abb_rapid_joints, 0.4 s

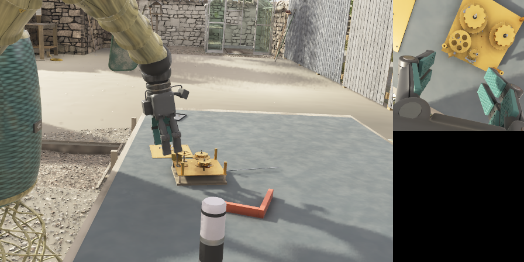R joints 134 36 54 130 -76 -60 -117, 572 -69 87, 17 6 -98, 32 -95 0, 83. Torso joints 431. Camera 636 -1192 428, 1 97 -26, 100 0 5
MoveAbsJ [133.9,35.9,54.1,129.5,-75.5,-59.5,-117.1], vmax, fine, tool0;
g_MoveTo 83.0;
Set_torso [431.1];

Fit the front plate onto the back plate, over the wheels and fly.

MoveAbsJ [133.9,35.9,54.1,129.5,-75.6,-59.5,-117.1], vmax, fine, tool0;
g_MoveTo 79.8;
